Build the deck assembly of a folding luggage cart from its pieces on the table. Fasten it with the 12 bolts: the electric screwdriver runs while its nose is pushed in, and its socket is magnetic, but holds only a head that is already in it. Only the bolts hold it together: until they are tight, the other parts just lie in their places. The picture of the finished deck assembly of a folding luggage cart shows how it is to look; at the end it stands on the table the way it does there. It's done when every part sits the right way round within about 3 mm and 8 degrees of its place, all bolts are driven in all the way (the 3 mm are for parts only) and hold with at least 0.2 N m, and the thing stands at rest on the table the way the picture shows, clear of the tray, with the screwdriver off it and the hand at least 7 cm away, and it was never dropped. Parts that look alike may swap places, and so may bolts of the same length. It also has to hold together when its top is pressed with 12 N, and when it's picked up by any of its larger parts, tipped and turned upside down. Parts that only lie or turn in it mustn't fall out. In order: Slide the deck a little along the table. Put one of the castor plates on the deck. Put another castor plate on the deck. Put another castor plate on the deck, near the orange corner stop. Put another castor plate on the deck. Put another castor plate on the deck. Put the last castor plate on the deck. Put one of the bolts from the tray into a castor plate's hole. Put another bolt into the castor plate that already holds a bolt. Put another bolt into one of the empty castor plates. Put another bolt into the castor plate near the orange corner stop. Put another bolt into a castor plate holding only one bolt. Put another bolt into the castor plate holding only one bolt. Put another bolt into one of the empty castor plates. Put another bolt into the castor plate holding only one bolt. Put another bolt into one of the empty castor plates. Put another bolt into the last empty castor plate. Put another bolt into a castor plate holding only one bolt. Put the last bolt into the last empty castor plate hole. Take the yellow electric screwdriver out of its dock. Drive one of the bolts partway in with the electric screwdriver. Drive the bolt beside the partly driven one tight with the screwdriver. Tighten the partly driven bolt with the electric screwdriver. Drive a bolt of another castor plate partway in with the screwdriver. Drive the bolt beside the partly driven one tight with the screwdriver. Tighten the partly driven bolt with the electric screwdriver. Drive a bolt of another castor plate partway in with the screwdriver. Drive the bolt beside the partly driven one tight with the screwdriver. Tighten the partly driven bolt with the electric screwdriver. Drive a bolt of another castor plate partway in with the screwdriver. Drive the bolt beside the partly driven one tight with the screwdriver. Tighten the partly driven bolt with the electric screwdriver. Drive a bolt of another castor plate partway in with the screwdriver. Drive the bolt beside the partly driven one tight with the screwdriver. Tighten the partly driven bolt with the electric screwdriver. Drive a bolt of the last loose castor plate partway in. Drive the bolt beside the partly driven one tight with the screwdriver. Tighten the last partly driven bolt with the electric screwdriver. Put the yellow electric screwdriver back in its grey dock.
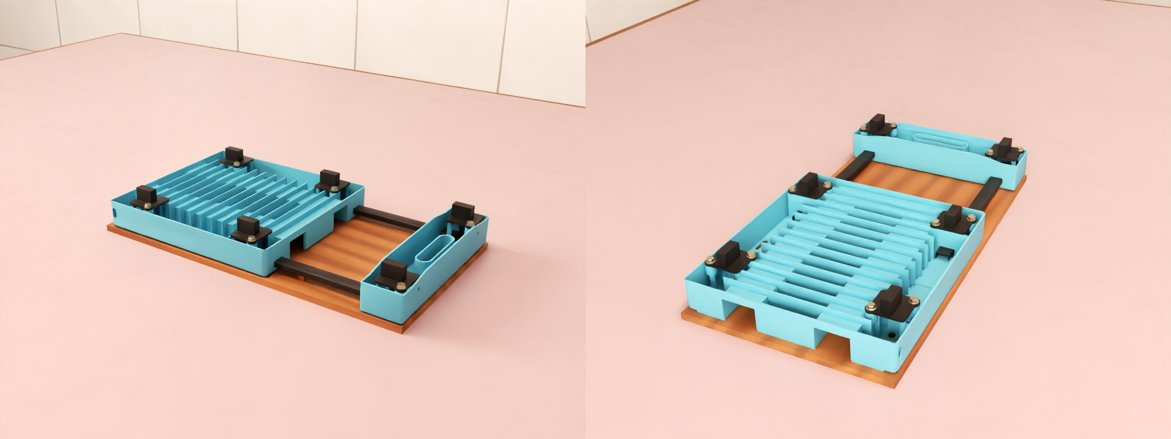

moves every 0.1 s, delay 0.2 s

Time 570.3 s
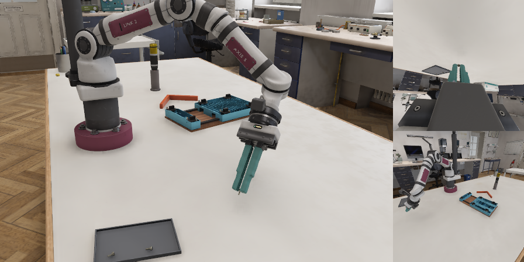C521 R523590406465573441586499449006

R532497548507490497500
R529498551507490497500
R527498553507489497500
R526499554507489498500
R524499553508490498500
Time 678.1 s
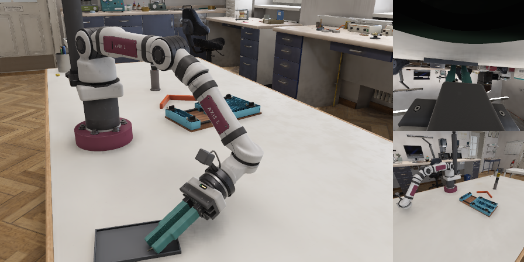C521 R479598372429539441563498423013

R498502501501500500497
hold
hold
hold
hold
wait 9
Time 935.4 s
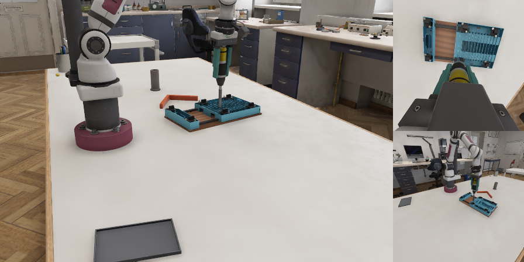C521 R520562537496600508582499557034

R500506500
R500505500
R500504500
R500504500
R500504501
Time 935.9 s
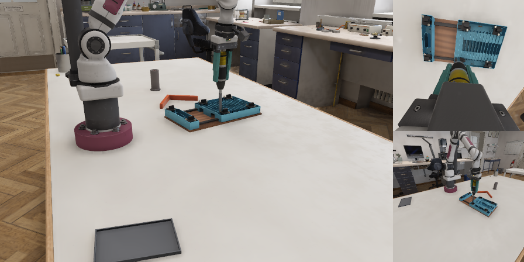C521 R520565536496600508582499557034

R500504501
R501504500
hold
R500503499
hold
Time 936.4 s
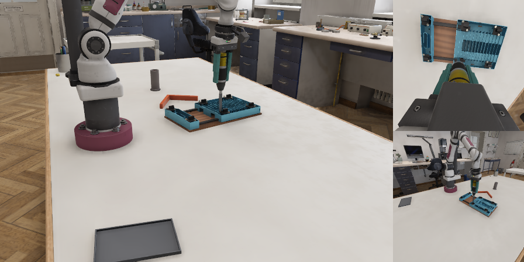C521 R521566537496600508582499557034

hold
R500503499
R499504500
hold
hold
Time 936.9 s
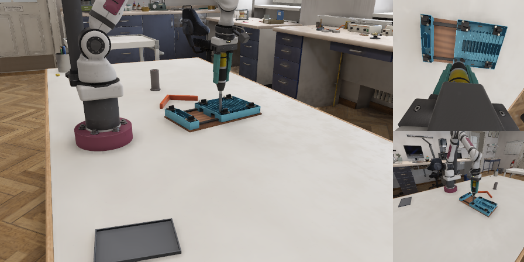C521 R521566537495600508582499557034

R500503499
hold
hold
hold
R500504500
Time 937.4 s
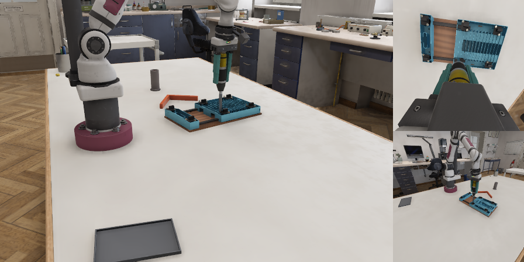C521 R521567537496600508582499557034

hold
R500504499
R499504499
hold
R500504500
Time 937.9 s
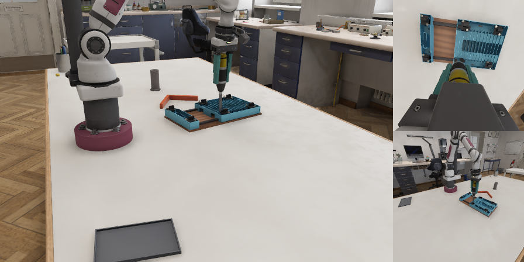C521 R521567537495600508582499557034

hold
hold
hold
hold
R500504500499500500500
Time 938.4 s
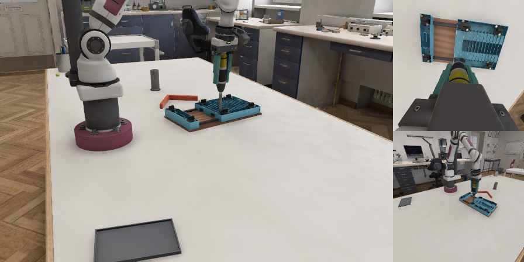C521 R521567537495600508582499557034

R502503501498500502500
R503502503496500503500
R504502505495500503500
R505502505495500504500
R506502506495500505500
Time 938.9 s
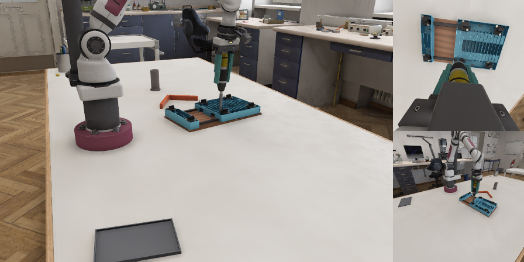C521 R521567538492600505582504557034

R506503506495501504500
R506503507495501504500
R506503507495500504500
R506503507495500504500
R506504506496500503500
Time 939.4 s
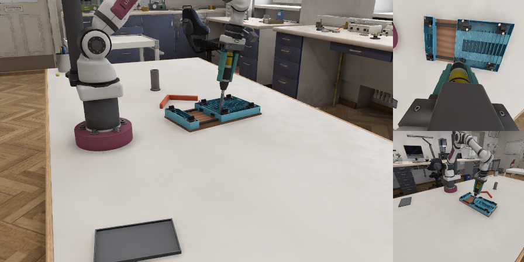C521 R524567540482598494581518555034

R506504506496500503500
R507504507496500503500
R507504507496500503500
R507504506497500503500
R506504506497500502500
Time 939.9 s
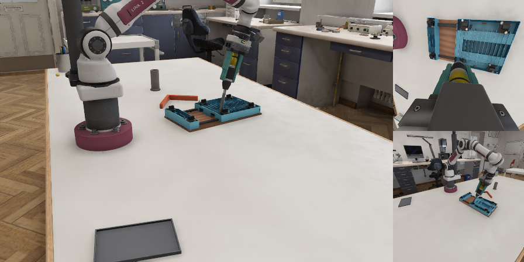C521 R526568543473595482579533553034

R506504506497500502500
R506504506497500502500
R505502505499500502500
R504501503499500501500
R502499502
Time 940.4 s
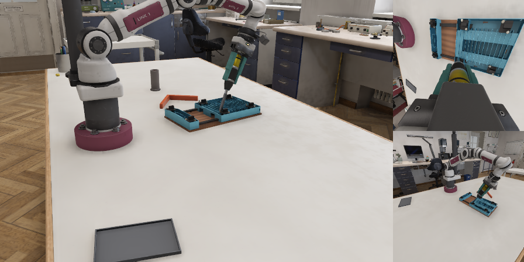C521 R529569546465590474576544549034

R500497500
R499492498501500499500
R497487496503500498500
R496485496505501496500
R497487496505503494500
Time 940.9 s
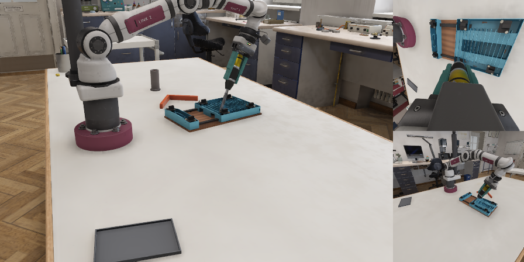C521 R529568546465590473575544549034

R500490497503507493500
R503493500502512492500
R507495503501518490500
R510496505501523489500
R512497506501527489500
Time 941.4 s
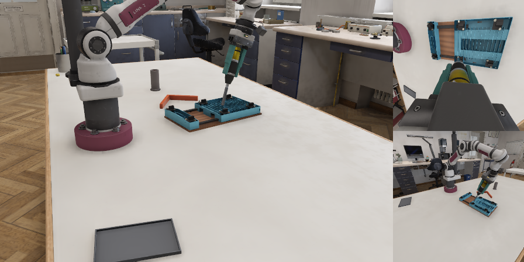C521 R529563545473595483584532543034

R514497507501531489500
R516497508501534489500
R517497509501535489500
R517497509502536490500
R517497509503536491500
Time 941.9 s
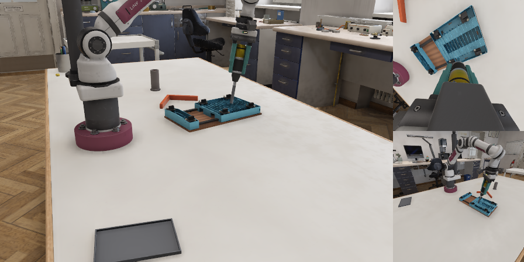C521 R535561548486599493599515501033

R517498508503534492500
R515498507503531493500
R513498507503527494500
R511498506503523495500
R508499504503518497500
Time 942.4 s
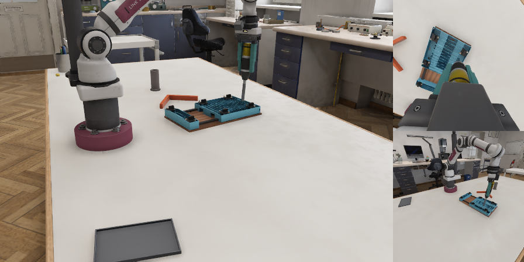C521 R544561552501600501578500438034

R505498502503512498500
R503498501502506498500
hold
hold
R499499500500500500500
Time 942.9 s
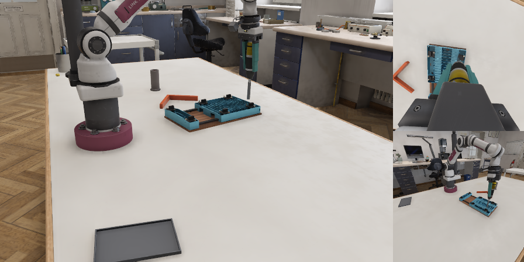C521 R548560554508600505557500418034

hold
R500499500
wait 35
R499500499
R496502498
R495503497
R494503498
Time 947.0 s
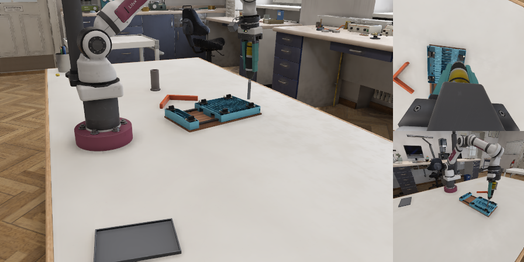C521 R548560554508600505557499418034

R495504498
R497504499
R500504499
R500505500
R500505500
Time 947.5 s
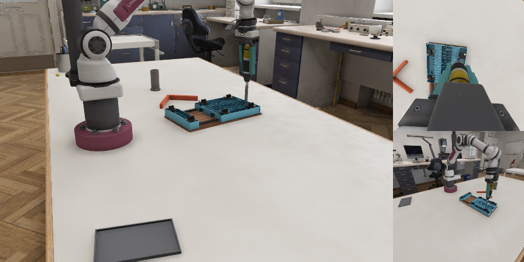C521 R545563553508600505557500418034

R500503500
R501502500
R502502500
R502502500
R502502500
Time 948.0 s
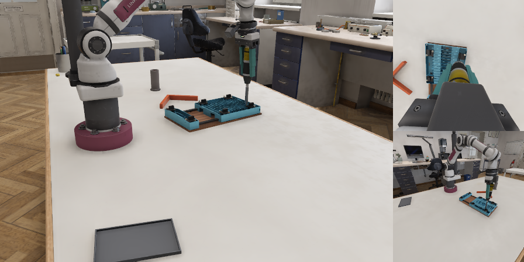C521 R546565553508600505557499418034

R503502501
R504503501498500501500
R506503502497500503500
R509503505495500506500
R511503507494500508500
